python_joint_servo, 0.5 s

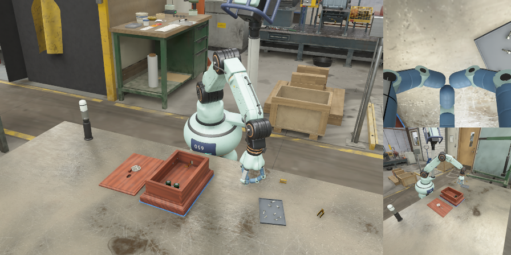R joints -39 35 83 -10 58 -2, 417 343 85, -4 -7 -100, 70 71 -8, 7, tips 0 -11 133, 10 6 132, -10 6 133. Torso joints 180. Base. Camera 1561 565 907, -82 -34 -45, -39 92 2
arm.servo_j([-0.681, 0.616, 1.441, -0.169, 1.014, -0.027])
arm.gripper.move(0.007)
arm.move_thumb(0.000, -0.011, 0.133)
arm.move_index(0.010, 0.006, 0.132)
arm.move_middle(-0.010, 0.006, 0.133)
torso.move(0.180)
base.move(0.000, 0.000, 0.000)

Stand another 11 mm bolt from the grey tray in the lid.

arm.servo_j([-0.772, 0.858, 1.072, -0.165, 1.146, -0.129])
arm.move_index(0.010, 0.006, 0.133)
arm.move_middle(-0.010, 0.006, 0.132)
